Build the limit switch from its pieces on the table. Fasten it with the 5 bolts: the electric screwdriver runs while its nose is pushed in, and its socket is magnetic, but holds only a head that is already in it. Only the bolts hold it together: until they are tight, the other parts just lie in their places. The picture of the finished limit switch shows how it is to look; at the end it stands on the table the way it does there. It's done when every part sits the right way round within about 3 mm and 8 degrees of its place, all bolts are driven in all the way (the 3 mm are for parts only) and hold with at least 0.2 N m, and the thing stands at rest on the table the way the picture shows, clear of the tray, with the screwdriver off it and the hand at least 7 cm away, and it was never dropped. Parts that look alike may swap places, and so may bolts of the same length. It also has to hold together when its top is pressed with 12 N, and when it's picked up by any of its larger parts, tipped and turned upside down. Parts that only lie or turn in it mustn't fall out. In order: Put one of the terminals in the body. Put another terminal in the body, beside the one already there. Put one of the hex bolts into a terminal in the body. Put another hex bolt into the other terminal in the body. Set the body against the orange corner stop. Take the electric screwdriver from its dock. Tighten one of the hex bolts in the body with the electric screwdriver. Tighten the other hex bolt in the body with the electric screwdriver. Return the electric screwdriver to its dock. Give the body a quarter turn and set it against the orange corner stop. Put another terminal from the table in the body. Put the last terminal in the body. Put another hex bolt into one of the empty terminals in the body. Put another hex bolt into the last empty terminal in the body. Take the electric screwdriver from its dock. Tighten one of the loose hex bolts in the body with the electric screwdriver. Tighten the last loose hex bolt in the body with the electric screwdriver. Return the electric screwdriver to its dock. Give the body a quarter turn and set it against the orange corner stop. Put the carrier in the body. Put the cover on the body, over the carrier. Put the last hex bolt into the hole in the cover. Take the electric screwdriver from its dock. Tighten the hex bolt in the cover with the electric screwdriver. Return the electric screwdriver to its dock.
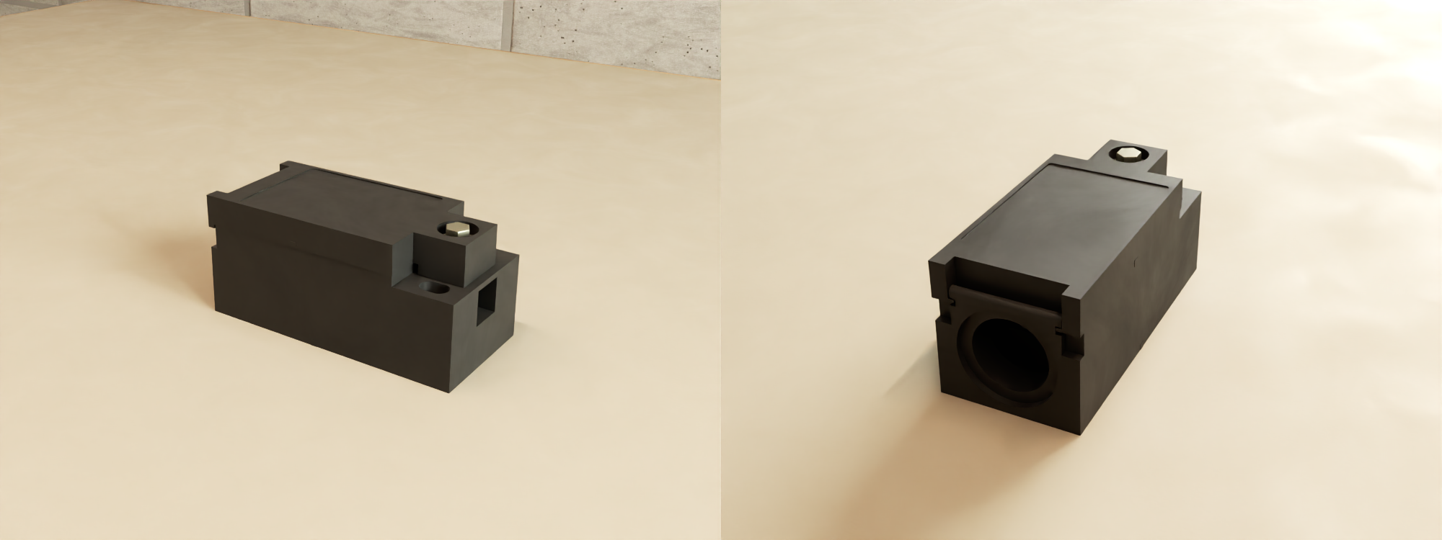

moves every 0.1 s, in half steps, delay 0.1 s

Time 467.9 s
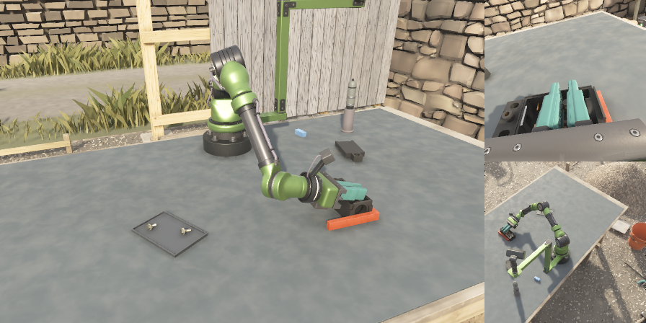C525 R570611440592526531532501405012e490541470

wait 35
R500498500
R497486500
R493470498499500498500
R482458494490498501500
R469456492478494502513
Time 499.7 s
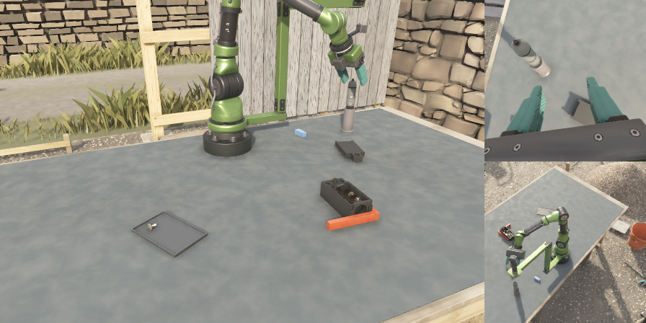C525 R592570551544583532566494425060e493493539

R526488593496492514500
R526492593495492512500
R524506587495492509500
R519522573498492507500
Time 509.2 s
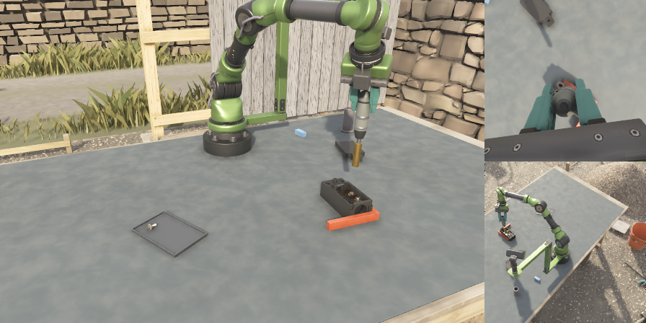C525 R569564451520590539589501453030e507518488

R487536451499498498500
R495534475
R499524490
R500510497
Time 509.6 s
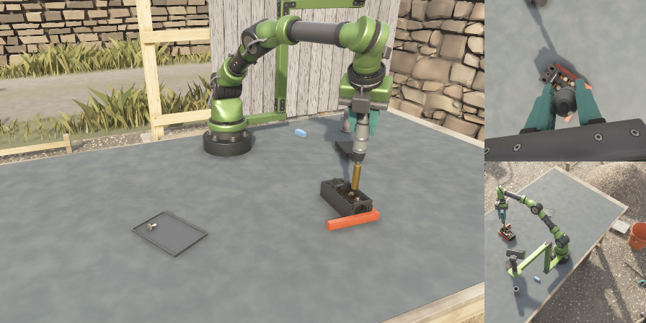C525 R566572440520590539589500455030e510528481

hold
hold
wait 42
R501498502
R509500508497500505500
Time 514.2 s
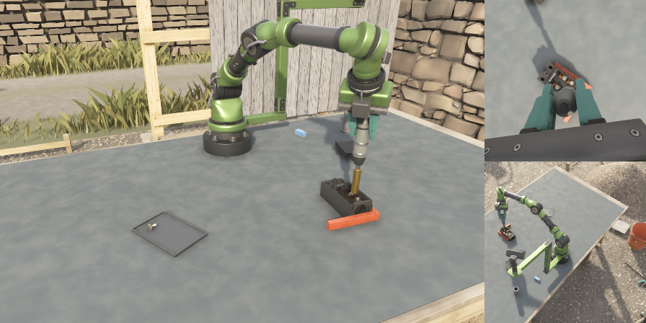C525 R566574440520590539589500455030e510528481

R518504516495500509500
R523506518493498514500
R523508518492500515500
R523510518490500516500
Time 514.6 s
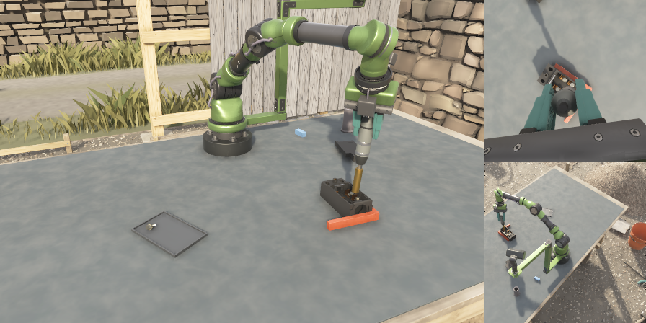C525 R569575442514592536589504455030e513527483

R518512516489500515500
R515516511493500511500
R508518506
R504514502
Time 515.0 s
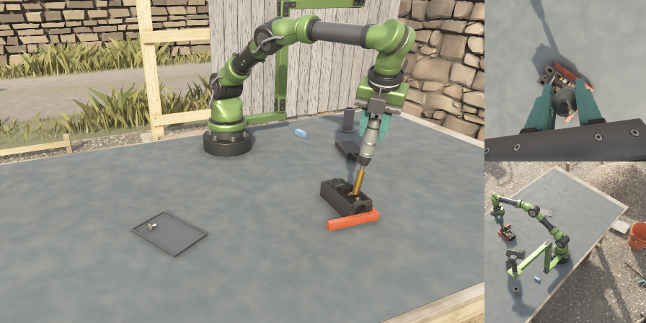C525 R573578446504595530589510455030e518527486

R503506500500500500500
R500504500
R500504500
R500502497
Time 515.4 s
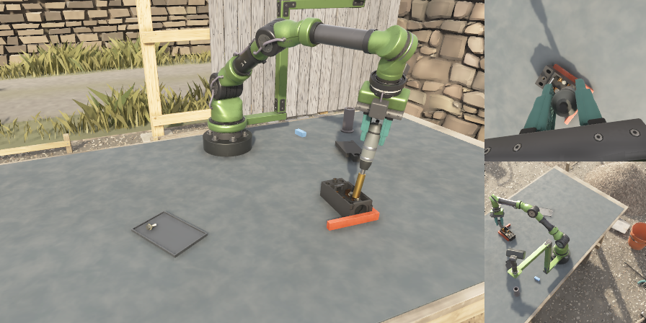C525 R574580446503595530588511455030e519527486

R502500496501500502500
R500500494
R500500494503500500500
R500500494503500500500
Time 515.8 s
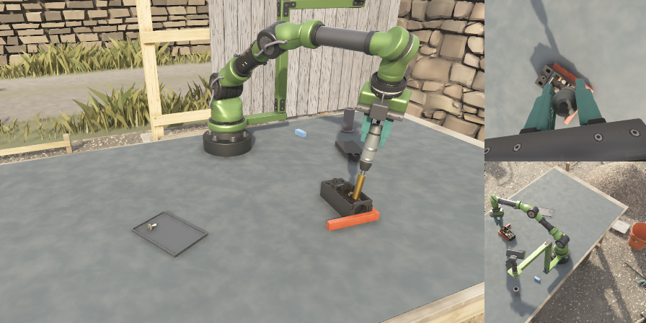C525 R574580445503595530588512455030e520529485

R502502496503500500500
R502502496
R502502496
R502502496
